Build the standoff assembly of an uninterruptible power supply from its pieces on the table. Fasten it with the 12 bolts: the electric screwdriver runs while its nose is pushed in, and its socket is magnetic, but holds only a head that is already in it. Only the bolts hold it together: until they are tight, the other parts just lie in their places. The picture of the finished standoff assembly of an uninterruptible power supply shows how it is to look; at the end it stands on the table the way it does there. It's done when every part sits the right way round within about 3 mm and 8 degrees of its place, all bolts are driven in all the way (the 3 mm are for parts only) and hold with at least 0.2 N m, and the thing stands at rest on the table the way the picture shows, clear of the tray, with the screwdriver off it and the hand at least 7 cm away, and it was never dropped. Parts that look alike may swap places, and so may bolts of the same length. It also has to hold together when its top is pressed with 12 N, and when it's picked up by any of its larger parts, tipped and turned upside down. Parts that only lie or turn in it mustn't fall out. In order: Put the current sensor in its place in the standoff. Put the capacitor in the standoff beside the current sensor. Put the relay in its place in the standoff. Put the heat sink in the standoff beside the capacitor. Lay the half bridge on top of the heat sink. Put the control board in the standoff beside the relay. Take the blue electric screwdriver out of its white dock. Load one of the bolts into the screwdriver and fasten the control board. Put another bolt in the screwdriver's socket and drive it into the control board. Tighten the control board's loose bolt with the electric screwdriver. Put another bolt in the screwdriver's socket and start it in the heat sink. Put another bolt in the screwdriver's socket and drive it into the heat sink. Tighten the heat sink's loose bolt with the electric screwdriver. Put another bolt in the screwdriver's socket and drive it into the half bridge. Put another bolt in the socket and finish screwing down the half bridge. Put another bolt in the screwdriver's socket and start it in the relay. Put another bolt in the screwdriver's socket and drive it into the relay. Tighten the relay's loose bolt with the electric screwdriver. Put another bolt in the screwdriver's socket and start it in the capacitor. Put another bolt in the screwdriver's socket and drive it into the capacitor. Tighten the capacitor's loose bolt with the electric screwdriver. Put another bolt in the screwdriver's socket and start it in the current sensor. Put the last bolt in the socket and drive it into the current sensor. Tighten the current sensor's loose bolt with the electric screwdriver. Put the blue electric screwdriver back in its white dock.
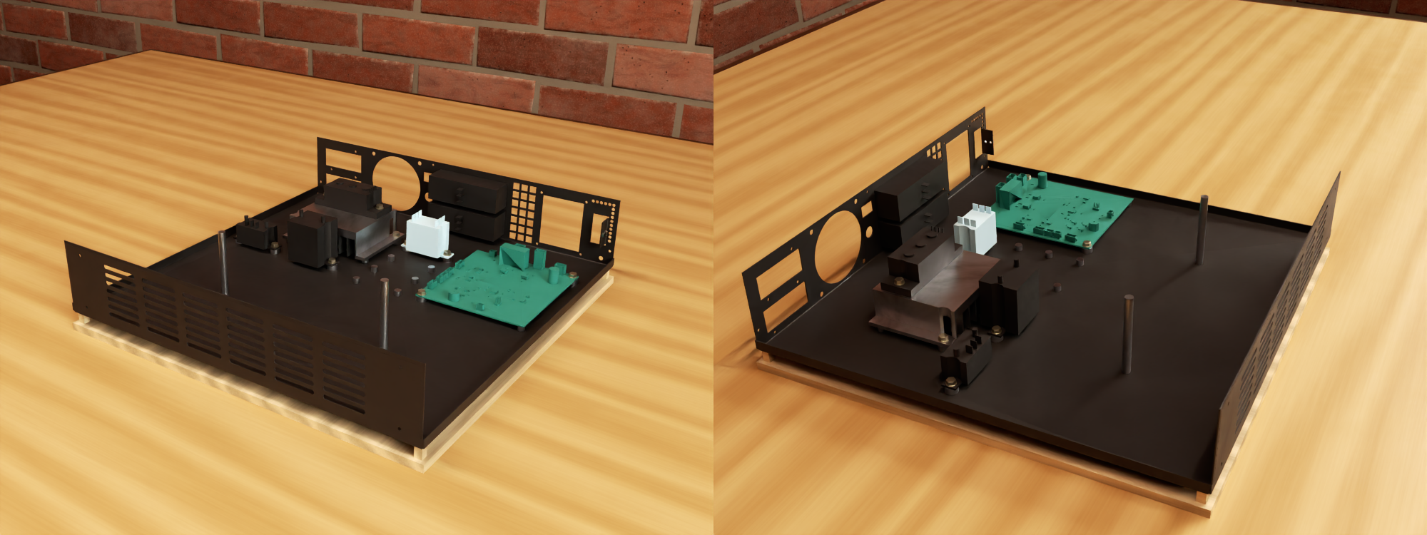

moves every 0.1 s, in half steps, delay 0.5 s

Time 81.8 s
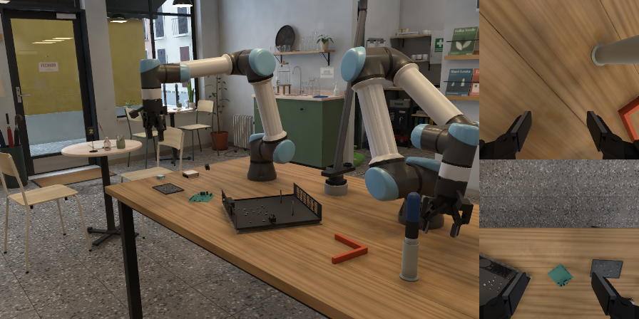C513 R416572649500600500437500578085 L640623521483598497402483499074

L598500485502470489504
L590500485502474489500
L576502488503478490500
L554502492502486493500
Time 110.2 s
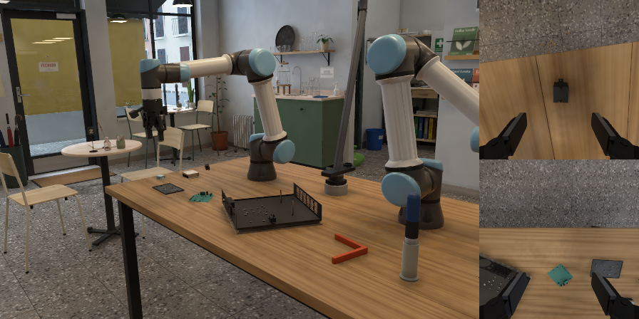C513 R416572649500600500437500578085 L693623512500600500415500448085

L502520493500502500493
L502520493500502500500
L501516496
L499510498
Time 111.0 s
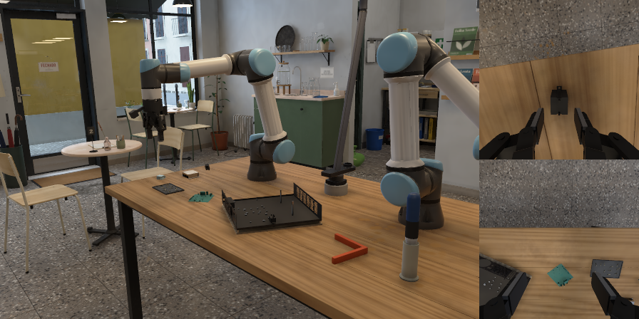C513 R416572649500600500437500578085 L693629510500600501414500449043

L500500500500500500495
hold
hold
hold
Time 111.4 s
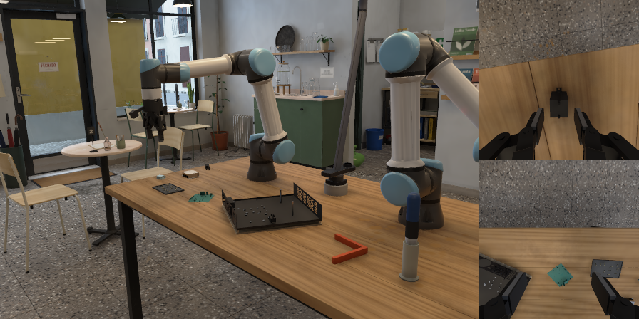C513 R416572649500600500437500578085 L693630510500600500414500449043

hold
hold
hold
hold
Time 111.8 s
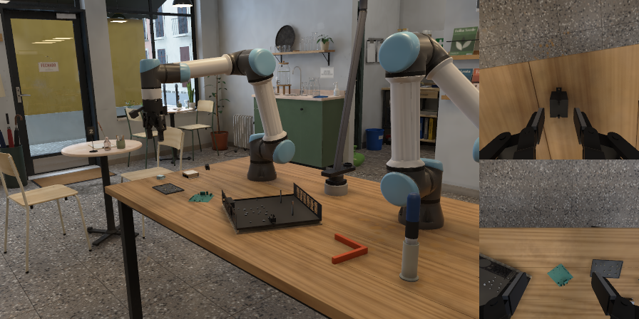C513 R416572649500600500437500578085 L693630510500600500414500449042

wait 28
L500502500
L500508500
L500514500
L500520500
L500526500
L500526500
L500524500
L500518500
L500512500
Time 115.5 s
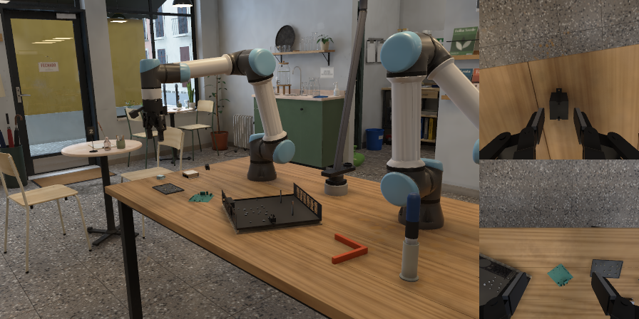C513 R416572649500600500437500578085 L693632509500600500414500449042

L500508500
hold
hold
L500500500500502500474
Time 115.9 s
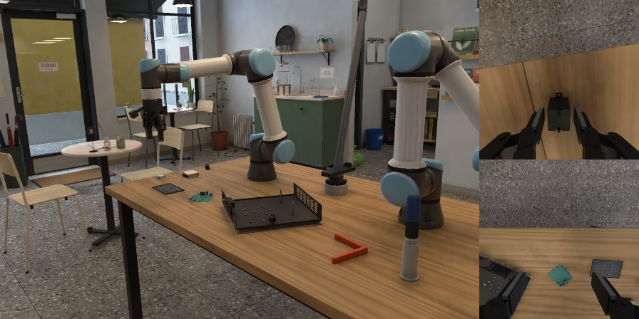C513 R416572649500600500437500578085 L693637509500600501414500449042

hold
hold
hold
hold
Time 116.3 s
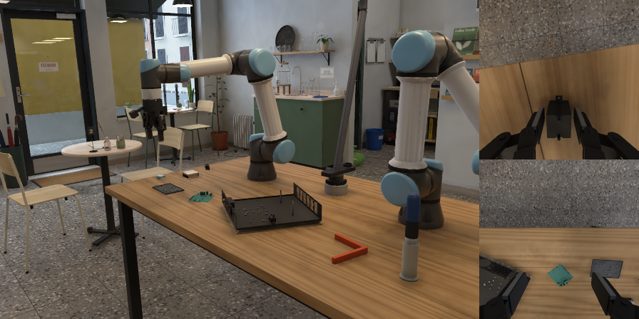C513 R416572649500600500437500578085 L693639509500600500414500449042

hold
hold
hold
hold
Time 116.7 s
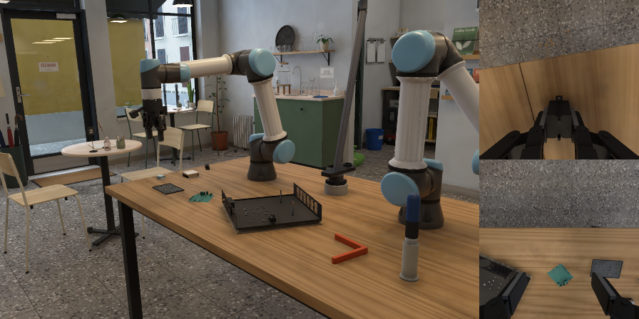C513 R416572649500600500437500578085 L693639509500600500413500450026

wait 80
R499502504 L500498500
R498504511 L500494500
R495508523500498500500 L498488501
R493514541500494500500 L496480501
R491522558500494500500 L486472503
R489528576500492500500 L468470505
R486534588500490500500 L446472510500502500500
R485534590500490500500 L429478516500504500500
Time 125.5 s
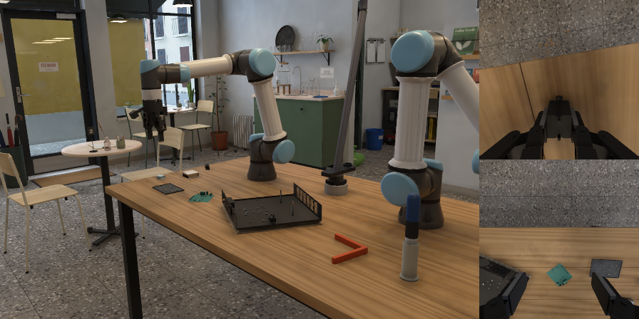C513 R415573651500600500437500577085 L693639509500600500413500450026

R484536594501490502500 L414482520500504500500
R484534594501490502500 L404486521501504502500
R486534592502492499500 L400490522501504502500
R484536594502490499500 L397488521501506502500
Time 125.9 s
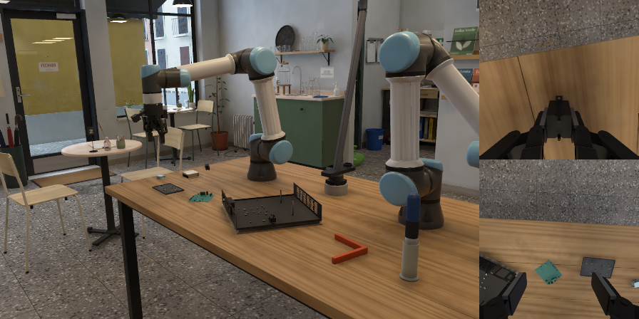C513 R413578665500600500432500574085 L688633510500600500413500450026

R484538594501490502500 L395488522501506502500
R484536594501490502500 L397488519501504502500
R484534594503490501500 L400490522501504502500
R484536594502490499500 L402492528501506502500
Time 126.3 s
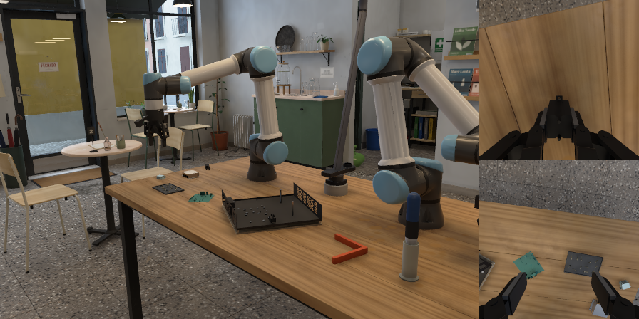C513 R410586685500600499427501568085 L669629515500600500412500453026

R484536594500490500500 L401494533
R483536591501492502500 L405496538501504502500
R484536593503492501500 L405496544501506502500
R486536592503490501500 L410498546501506502500
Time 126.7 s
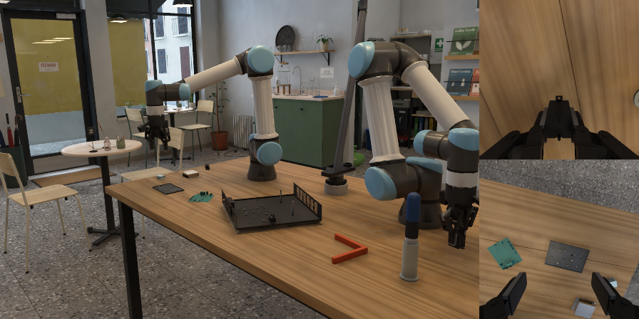C513 R406595707500600499422501562085 L646627519501600500410501456026

R486536594503490501500 L410500551501504502500
R486534594502490499500 L408502553501504502500
R486534592500490500500 L410500553501506502500
R486536592501490502500 L408500553501506502500
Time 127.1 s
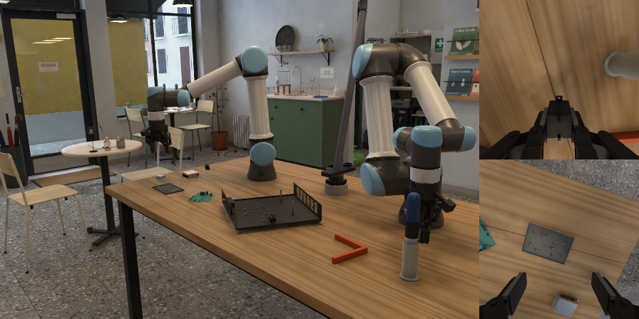C513 R402603727500600499417501556085 L624625527501600500409501460026

R486536586503492501500 L410500553501506504500
R487538577502492499500 L408500553
R488536563500494500500 L408500551501504502500
R492530545501496502500 L408500553501506502500
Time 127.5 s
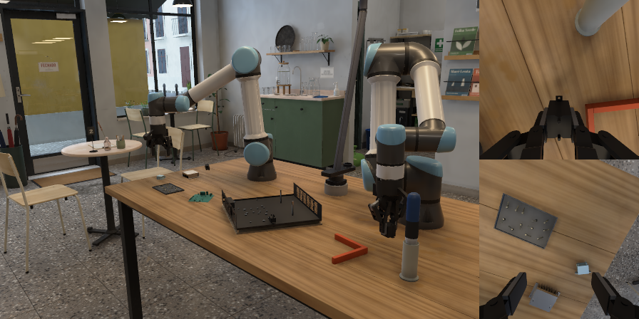C513 R399610749500600499413501549085 L604625539502600500407501463026

R497522527 L409500555503506501500
R498514511 L414500558503504501500
R499510504 L416500563501504502500
L420500568501506504500
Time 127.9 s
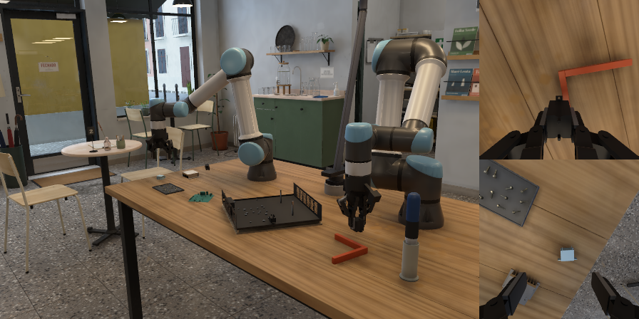C513 R396619766501600499410501543085 L585625551501600500406501466026

L424500573501506504500
L427502576501504502500
L428502578503504501500
L429502576503504501500
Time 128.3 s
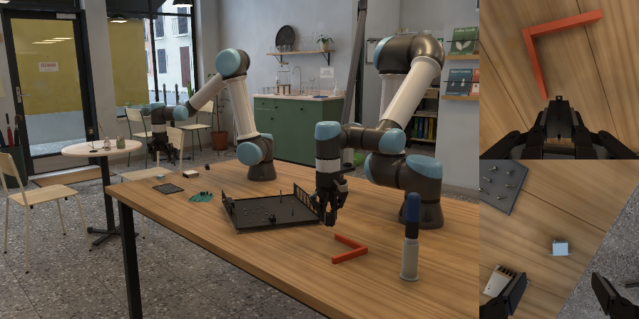C513 R395623772500600499409500542085 L565625563502600500405502470026

L428500578503506501500
L430500578
L431502575501504502500
L437506569501506502500
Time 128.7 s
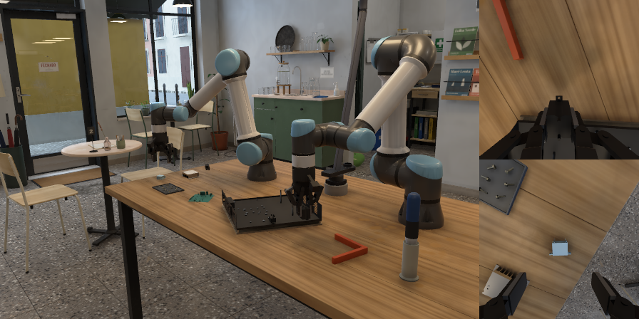C513 R395623772500600500409500542085 L549625580502600499403502474026

L447510559
L458518544503502501500
L472526529
L484530516
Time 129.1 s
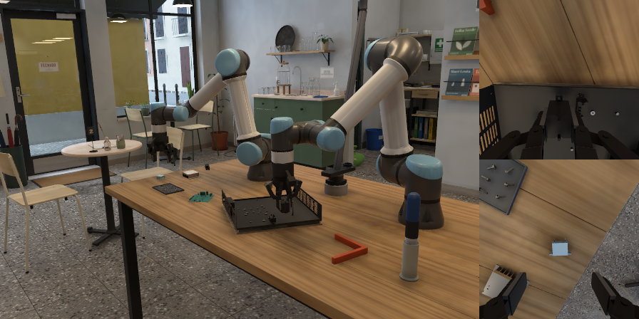C513 R395623772500600500409500542085 L534625597502600500403502477026

L493524505
L497516499
L497510499
hold
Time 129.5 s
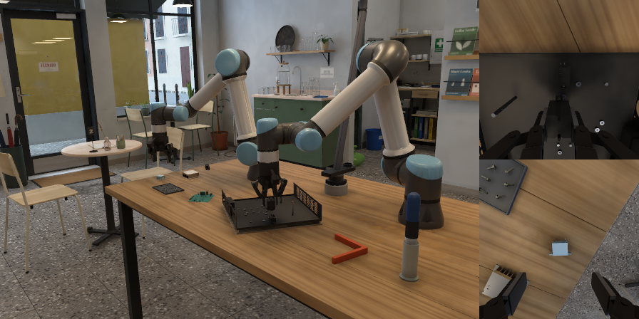C513 R395623772500600500409500542085 L524628609502600500402502480026

hold
L500500500
hold
hold
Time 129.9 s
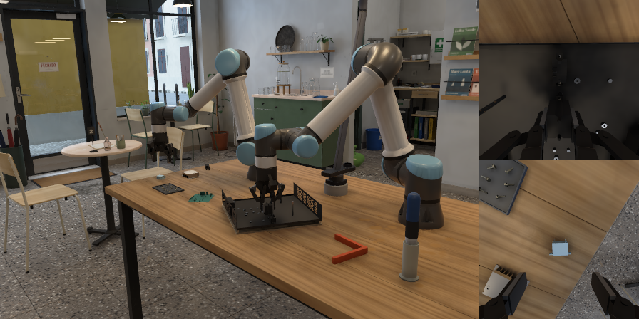C513 R395623772500600500409500542085 L522633611502600500402502480026

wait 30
L500502500501502502500
L500504500499502504500
L500504500
L500506500
hold
L500504500
L500506500
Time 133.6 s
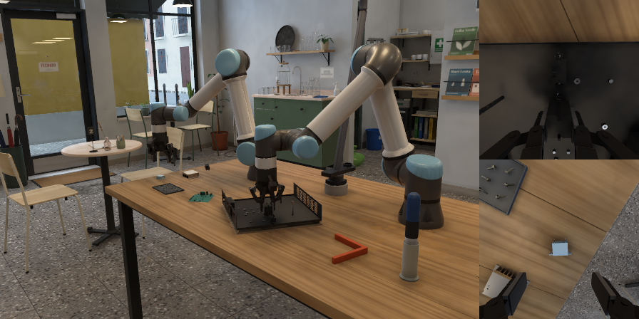C513 R395623772500600500409500542085 L522633611501600500402501480026

L500500500
hold
hold
hold
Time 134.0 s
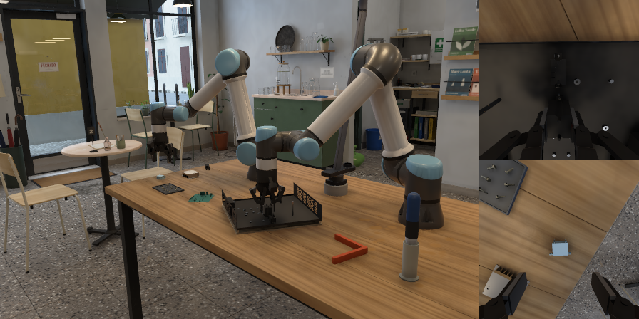C513 R395623772500600500409500542085 L522634611500600500402500481026

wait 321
R499502498502500499500 L500500500500500500514
R499504496508500497500 L500500500500500500509
R495508491516500492489
R493514486528498488500
R491522480540498482480 L500498500
R487526475552498478500 L500494500
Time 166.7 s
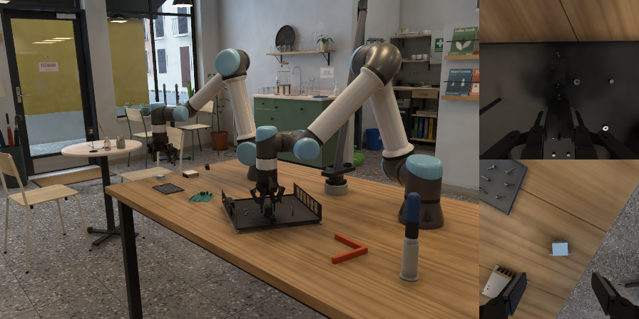C513 R395623772500600500409500542085 L522634611500600500402500481026

R486530473557498476491 L500488500
R488530477555498476500 L500480500
R491528480548498479495 L501470497
R493524487536498483500 L504460494
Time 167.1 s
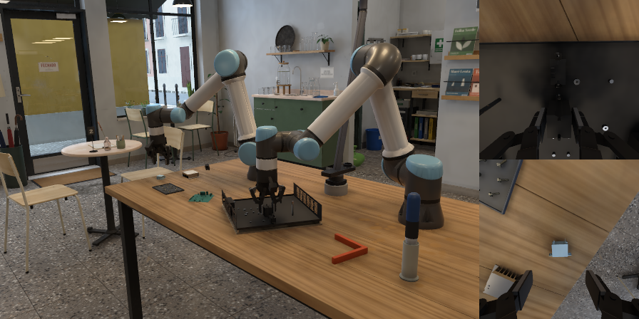C513 R394625770505599512409500542075 L522634611500600500402500481036

R496518495524498490500 L509456488500500500504
R500512500513500493500 L517458477500502500500
R501506502 L529460462500504500500
L542460445500506500500
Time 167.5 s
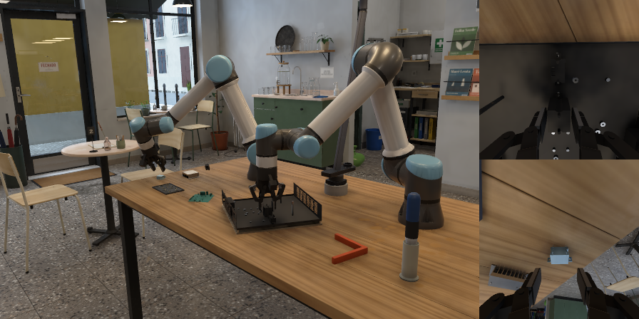C513 R392631765521585549409499541051 L522632611500600500402500481036

L551464433499506498500
L553466428499506498500
L556466425499506498503
L558466424499506498500
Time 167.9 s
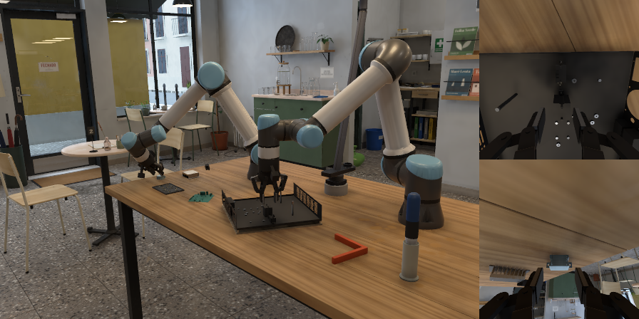C513 R391635763528571564408500540045 L524623608499600500402499481039

L559464422499506498504
L558466424499506498500
L560466424499506498500
L560466424499508498500
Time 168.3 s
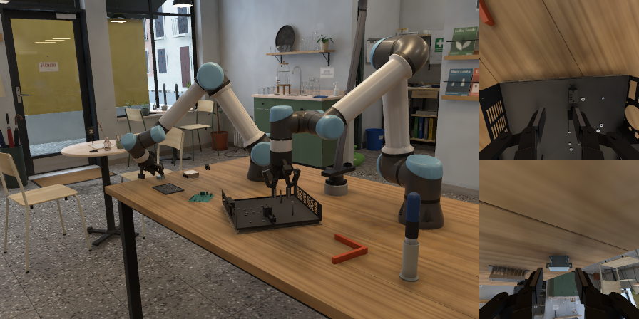C513 R391636764528571564408500540045 L535614594499600500401499486040

L561466421497508499504
L559468422497506499500
L559468422499506496500
L559466422499506496500
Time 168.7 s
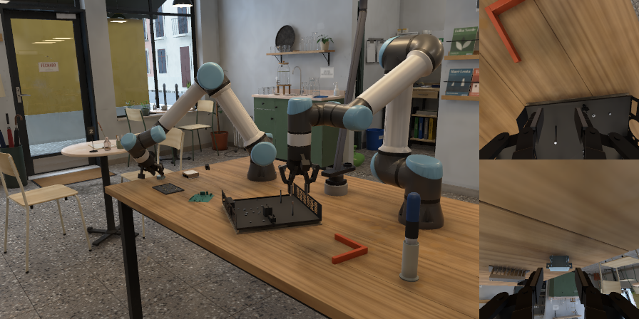C513 R391636763528571564408500540045 L548607577499600500400499491044

L560466424499506498504
L560468424499506498500
L558468423499506498500
L561466419499508498500
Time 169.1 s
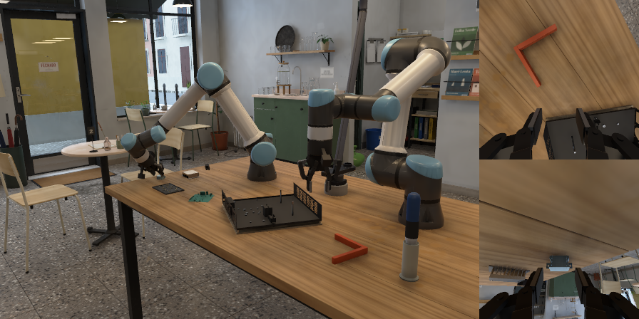C513 R391636763528571564408500540045 L561599560498600500400498496048

L560466424499508498503
L558464424499506498500
L558464423499506498503
L556466423499506498500
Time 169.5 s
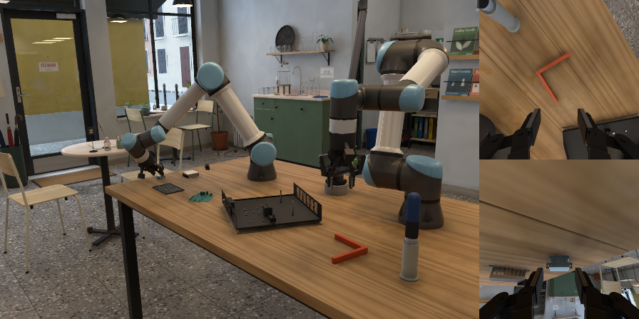C513 R391636763528571564408500540045 L575592543499600500400499501052

L556468423499506498500
L558468423499506498500
L552472431499506498500
L543476442499506498500
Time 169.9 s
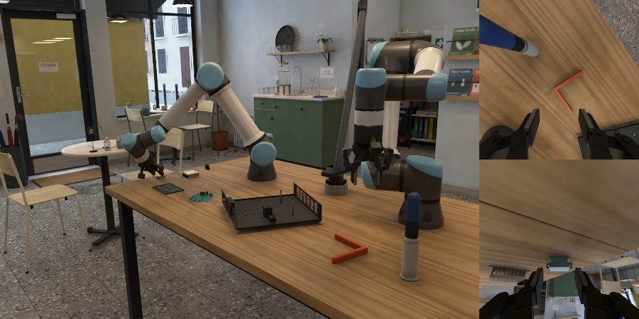C513 R391636763528571564408500540045 L588584526499600500400499506055

L532482457499504498505
L520488472
L511494483499500498496
hold
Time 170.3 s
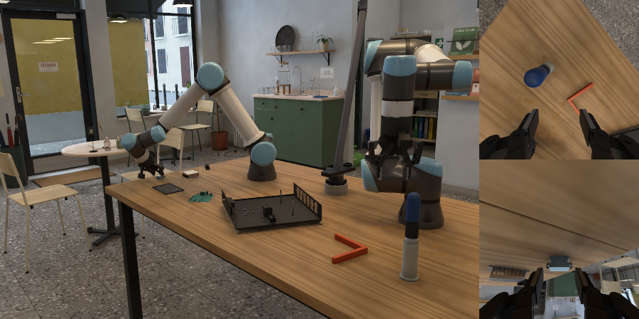C513 R391636763528571564408500540045 L601577509499600500401499511057

L502500499
hold
hold
hold
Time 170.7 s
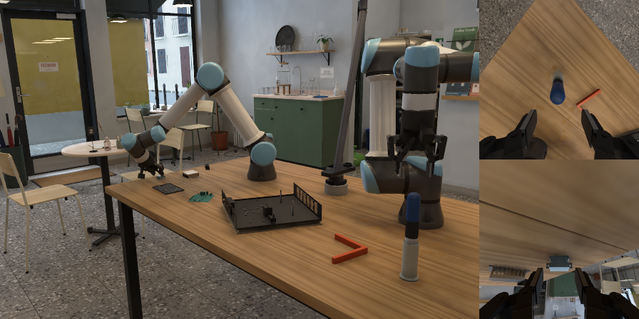C513 R391636763528571564408500540045 L608573500500600500401499514062

hold
hold
hold
hold
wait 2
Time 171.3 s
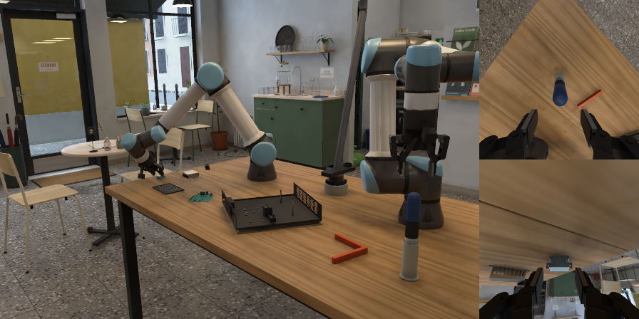C513 R391636763528571564408500540045 L609572499500600500401500514060

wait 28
R501502502
R501504504
R503508508502498499500
R504512511
R504514511
R503512509
R505508507
R504504505
R501502504
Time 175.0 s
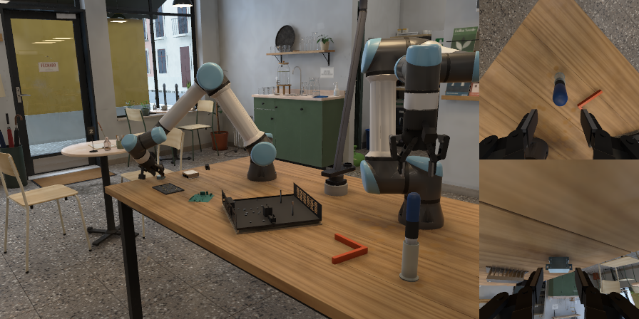C513 R391637765528571565408500539045 L609572499500600500401500514060

hold
hold
R500500500500500500474
hold
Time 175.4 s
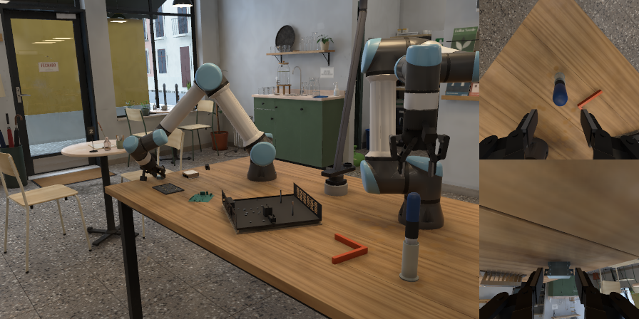C513 R392639767528571565408500539045 L609572499500600500401500514060

hold
hold
hold
hold
hold
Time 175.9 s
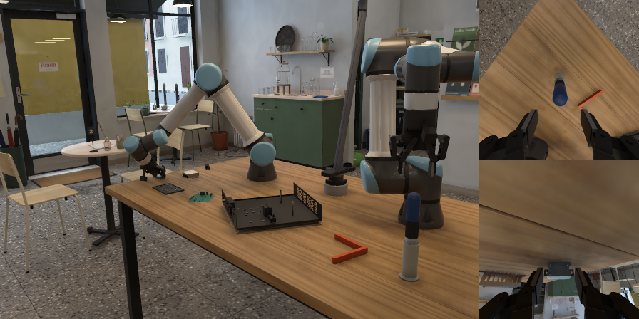C513 R392640767528571565408500539037 L609572499500600500401500514060

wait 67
R500498500
R500494500
R500486500
R503478497
R514472491498502505500
R528470484497502510500
R543474472494504513500
